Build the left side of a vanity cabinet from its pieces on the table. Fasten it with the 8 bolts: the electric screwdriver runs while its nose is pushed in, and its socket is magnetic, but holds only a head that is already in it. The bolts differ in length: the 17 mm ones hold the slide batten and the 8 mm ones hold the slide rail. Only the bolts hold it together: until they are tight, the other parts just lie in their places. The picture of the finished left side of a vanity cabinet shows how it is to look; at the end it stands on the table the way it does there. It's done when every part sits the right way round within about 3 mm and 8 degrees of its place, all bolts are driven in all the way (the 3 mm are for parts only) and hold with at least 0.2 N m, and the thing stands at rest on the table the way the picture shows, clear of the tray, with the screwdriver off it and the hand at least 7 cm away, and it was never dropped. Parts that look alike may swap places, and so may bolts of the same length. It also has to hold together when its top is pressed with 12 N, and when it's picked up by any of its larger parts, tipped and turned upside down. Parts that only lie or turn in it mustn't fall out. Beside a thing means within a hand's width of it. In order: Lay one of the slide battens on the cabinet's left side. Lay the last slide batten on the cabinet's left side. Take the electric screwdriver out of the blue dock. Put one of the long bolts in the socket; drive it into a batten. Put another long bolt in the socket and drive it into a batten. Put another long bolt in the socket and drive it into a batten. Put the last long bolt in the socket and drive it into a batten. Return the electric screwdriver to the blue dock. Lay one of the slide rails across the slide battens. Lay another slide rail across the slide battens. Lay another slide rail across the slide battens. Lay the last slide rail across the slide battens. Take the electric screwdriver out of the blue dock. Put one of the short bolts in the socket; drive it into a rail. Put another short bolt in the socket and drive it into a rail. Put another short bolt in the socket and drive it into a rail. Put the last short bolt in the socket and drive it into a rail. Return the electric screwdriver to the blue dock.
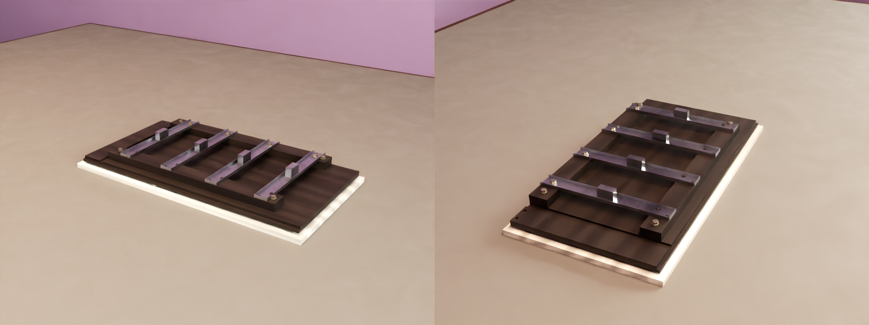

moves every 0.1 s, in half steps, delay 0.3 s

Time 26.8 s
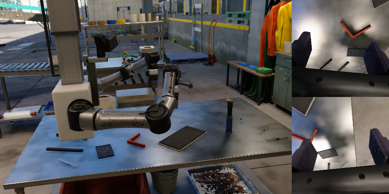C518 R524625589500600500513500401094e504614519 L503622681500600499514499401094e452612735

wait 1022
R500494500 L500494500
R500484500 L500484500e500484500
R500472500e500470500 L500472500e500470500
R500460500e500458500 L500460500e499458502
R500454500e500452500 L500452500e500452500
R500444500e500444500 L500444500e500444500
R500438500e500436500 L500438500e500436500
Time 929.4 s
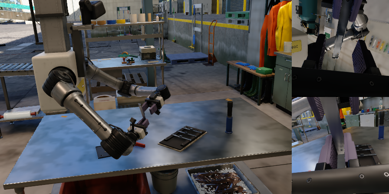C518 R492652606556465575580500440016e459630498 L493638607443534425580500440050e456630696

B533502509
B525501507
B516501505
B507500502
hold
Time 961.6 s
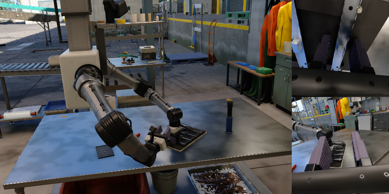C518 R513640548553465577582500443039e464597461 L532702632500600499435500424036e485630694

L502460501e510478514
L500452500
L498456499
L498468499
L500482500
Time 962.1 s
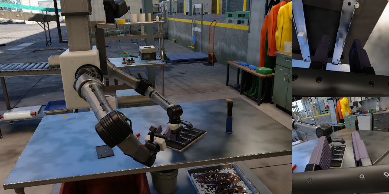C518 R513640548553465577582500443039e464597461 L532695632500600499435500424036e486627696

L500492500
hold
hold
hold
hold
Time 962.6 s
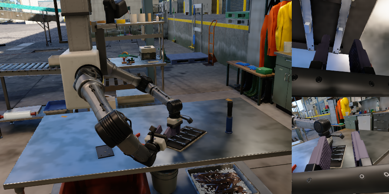C518 R513640548553465577582500443039e464597461 L532688632500600499435500424036e487624698

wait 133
R500496500 L500496500
R500486500e504484501 L500488500e500486500
R500474500e506470502 L500474500e501472498
R500462500e504460501 L502462501e501460498
R500454500e502454501 L500454500e501452498
R500446500e500444500 L500446500e500444500
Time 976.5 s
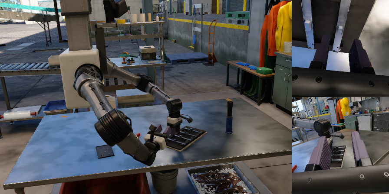C518 R513637548553465577582500443039e464596461 L532686632500600499435500424036e487623698

R500440500e500438500 L500440500e499438497
R500434500e499432502 L500434500e497432497
R500430500e499428504 L500430500e494426494
R500432500e498430506 L500432500e490424492
R503436499e495432507 L500436500e487426489
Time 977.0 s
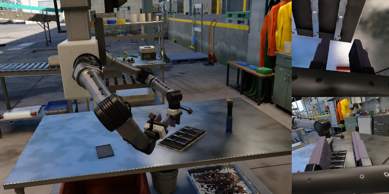C518 R513623548553466577582500443039e465582461 L532671632500600500435500424036e488609699

R500442500e495438507 L500440500e484432486
R500450500e495446509 L500450500e480438485
R500460500e495454509 L500458500e478446484
R500470500e495466509 L500470500e478458484
R499482502e495478509 L500484500e478470484
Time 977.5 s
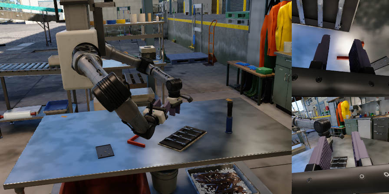C518 R513605548553466577582500443039e465565460 L532653632500600500435500424036e490592700

Le481484487
Re496496505
L500500500
hold
hold
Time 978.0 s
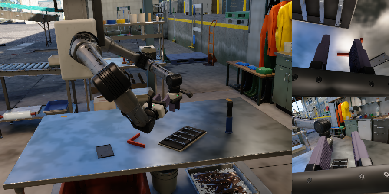C518 R513600548553465577582500443039e466556461 L532648632500600499435499424036e488584698

hold
hold
hold
hold
hold
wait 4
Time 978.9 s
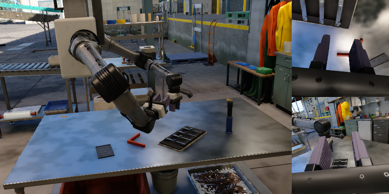C518 R513600548553465577582500443039e464557461 L532648632500600499435500424036e487583698

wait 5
R500500500500500500531
R504500501497504501500
R510502501497512503500
R516502503494522504500
R521502505492528506500
R523500506491532507500
R523502506491534507500
R523502506488534509500
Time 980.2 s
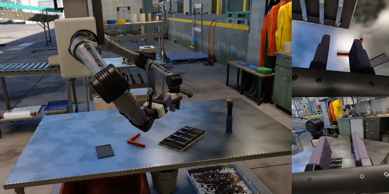C518 R515600549563469572575499434043e464558461 L532648632500600499435500424036e487583698

R524504504488534511500
R526504505489532513500
R525504507488528517500
R527506507486524521500
R527506507487522525500e527496514
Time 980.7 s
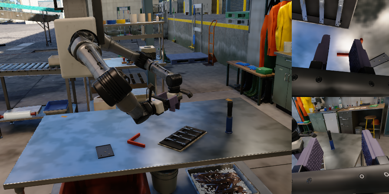C518 R522601550584482550551497414070e466561463 L532648632500600499435500424036e487583698

R526506509486522527500
R528506510486520529500
R528506510489516530500
R526506509491512531500
R526508511493504533500
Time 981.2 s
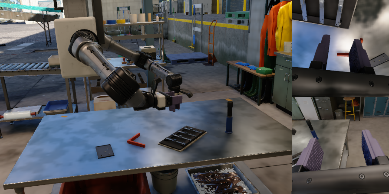C518 R529602553595507531531494405070e472562466 L532648632500600499435500424036e487583698

R527506514496498537500
R526506516498496535500e526466509
R524506515498494535500
R524506515501490532500
R526504517506486530500
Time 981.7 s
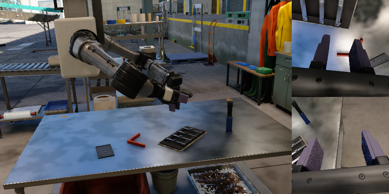C518 R537604556589538525528497404070e479558470 L532648632500600499435500424036e487583698

R524502517511480529500
R524502517514478526500
R522502516514478526500
R517504517512480527500
R513506511505488527500e531448521
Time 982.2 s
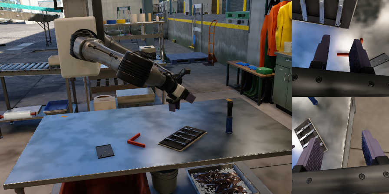C518 R544605560571560538540511409070e484549472 L532648632500600499435500424036e487583698

R507510505498494531500 Le497506501
R500514500491500533500
R495518496486504533500e528468529
R495516496484506533500e524482528
R494518498482506534500e524494528 Le500498500
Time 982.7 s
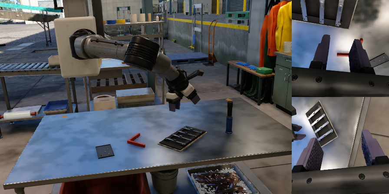C518 R547607563547573549545527415070e491537476 L532648632500600499435500424036e487583698

R494516498482506534500
R494518498482508532500
R493518495482508532500
R493514495481508531500
R495514496479508531500
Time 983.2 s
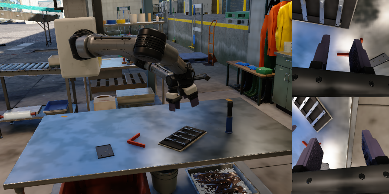C518 R546612563524591534532526409070e498532484 L532648632500600499435500424036e487583698

R494514498479506531500
R494514498479508529500
R495514496479508529500
R496514494477508528500
R495512496479506524500
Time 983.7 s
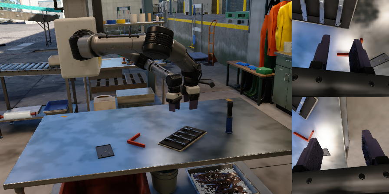C518 R544616562498599515519515403070e506531494 L532648632500600499435500424036e487584698

R496508499485504518500
R498504499489504513500
R498502499
hold
hold
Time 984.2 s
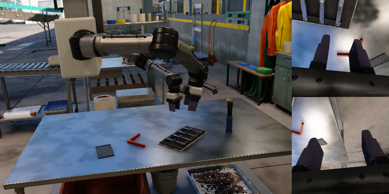C518 R543619561476597499511502401070e511533504 L532648632500600500435500424036e487584698

hold
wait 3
B501500502
B507501509
B517501520
B528500532
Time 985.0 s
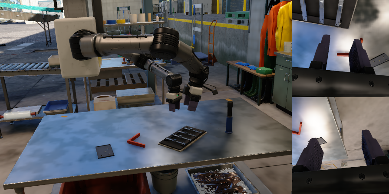C518 R543619561475597498510500401070e512533506 L532648632500600499435500424036e487584698

B537500543
B546499553
B553497561
B559494567
B563490572
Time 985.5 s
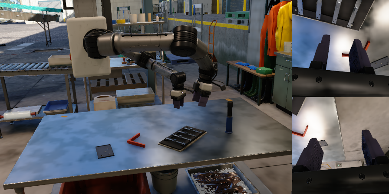C518 R560619577475597495521500402070e531533517 L541648647500600499444500417036e489584706

B564487574
B564483575
B562479574
B558478571
B551477565
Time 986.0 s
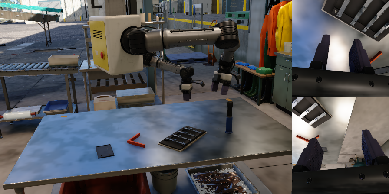C518 R596619619477597488546500411070e582533552 L559648681500600499468500405036e493584724

B543476558
B536478549
B529482539
B520487529
B511492517
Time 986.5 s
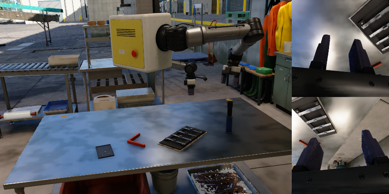C518 R620619657481597483567500426070e624533592 L569648708501600499492499400036e494584735

hold
hold
hold
hold
hold
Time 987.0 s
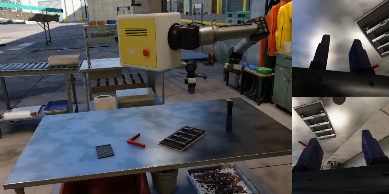C518 R625619668482597482572500431070e637533606 L571648715500600500499500400036e494584736

hold
hold
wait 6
R500510500
R500522500
R501542498
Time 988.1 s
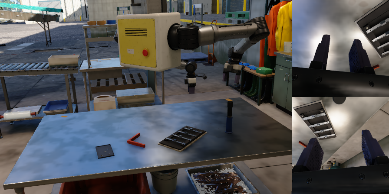C518 R625619668482597482572500431070e637533606 L571648715500600500499500400036e494584736

R501560498
R499574497
R499580497e491546520
R501578498
R501570496
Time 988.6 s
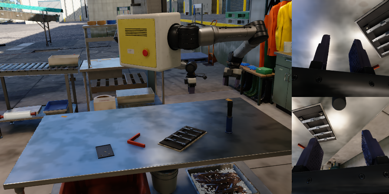C518 R625628668482597482572500431070e636539608 L571648715500600500499500400036e494584736

R501552498
R500532500500502500500
R502514501
R501506498
hold
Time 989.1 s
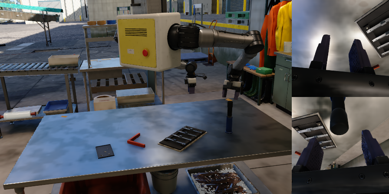C518 R625647667482597482572500431070e634552612 L571648715500600500499500400036e494584736

R500500500
hold
hold
hold
hold
hold
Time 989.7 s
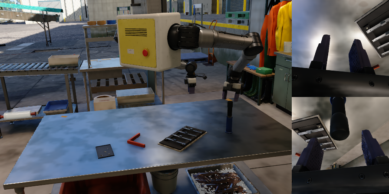C518 R625649667482597482571500430070e633553612 L571648715500600500499500400036e494584736

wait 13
R500502500
R500506500
R500514500
R500526500
R500534500498500499500
R500534500
R500532500
R500528500
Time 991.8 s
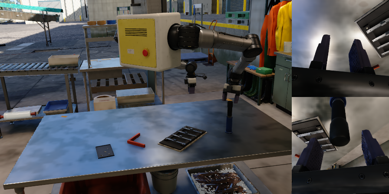C518 R625653667482597481571500430070e633556613 L571648715500600500499500400036e494584736

R500526500
R499524502
R500522500
R500516500
R502508501
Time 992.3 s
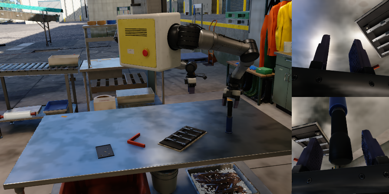C518 R625661667482597481571499430070e630562615 L571648715500600500499500400036e494584736

hold
R500502500
R500500500500500500460
R500500500500500500460
R500500500500500500460
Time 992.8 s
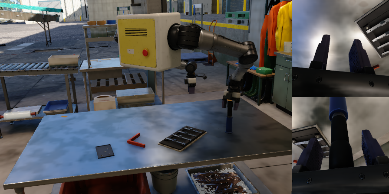C518 R625664667482597481571499430070e629565616 L571648715500600500499500400036e494584736

hold
R500500500500500500460
R500500500500500500460
R500500500500500500460
R500500500500500500461
